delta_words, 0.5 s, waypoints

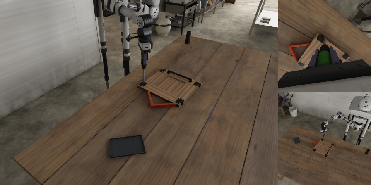R 30 509 982, 0 100 0, -20 0 98, 32. Base. Camera 672, 0 60 80, 100 0 0

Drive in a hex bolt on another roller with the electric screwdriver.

R down 5 close 32 B500500500
